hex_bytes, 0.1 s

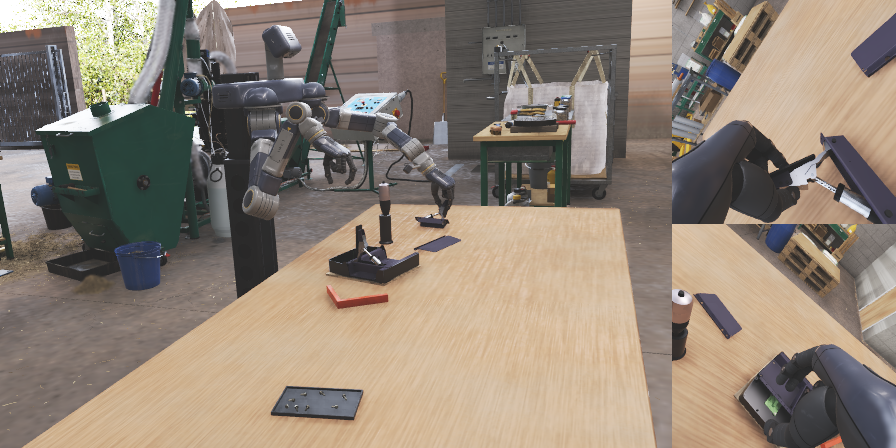R -10 329 1945, 0 100 1, 93 1 -36, 42, tips 15 19 124, 23 75 125, 6 75 125, -10 40 67, -21 39 60. L 369 511 2310, 10 98 14, -81 0 59, 7, tips 15 -30 124, 16 -60 125, 6 -45 63, -10 -43 56, -22 -42 50. Base. Camera 580, -1 23 97, 100 6 0

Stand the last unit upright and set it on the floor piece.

7FB8018028008008009118008008008008008008008008008008008008008008008347F77B78066F07FEFFF800800800800800800800800800800800800800800800800800800
